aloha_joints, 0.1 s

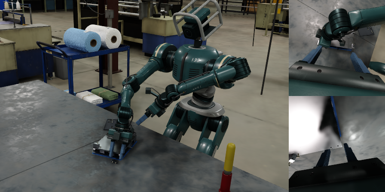R joints 66 2 -76 47 -127 59 -155, 644 9 32, 40 16 -90, -39 92 0, 43. L joints -65 144 51 100 132 -26 -35, 518 60 208, 24 -62 -74, -94 -35 0, 90. Torso joints 374. Base. Camera 1496 991 816, -68 -65 -34, -70 72 3
[-1.135, 2.513, 0.893, 1.750, 2.307, -0.449, -0.605, 0.82, 1.153, 0.026, -1.332, 0.813, -2.212, 1.027, -2.709, 0.39, 0.374, 0.000, 0.000, 0.000]

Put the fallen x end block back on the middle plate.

[-1.135, 2.513, 0.893, 1.750, 2.307, -0.449, -0.605, 0.82, 1.144, -0.001, -1.335, 0.754, -2.208, 0.995, -2.732, 0.39, 0.374, 0.000, 0.000, 0.000]
